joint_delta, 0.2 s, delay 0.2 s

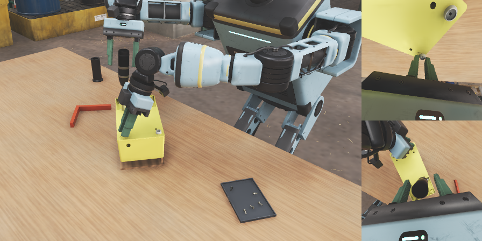R joints 126 36 -69 94 -94 94 -167, 588 -155 276, 31 20 -93, 69 -72 8, 60. L joints 122 3 -88 59 -106 72 -141, 686 -32 137, 39 -14 -91, 33 94 0, 16. Torso joints 340. Base. Camera 1160 668 656, -61 -61 -51, -71 70 0

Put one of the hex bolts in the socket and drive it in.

L511549496638487527589495 B500500500
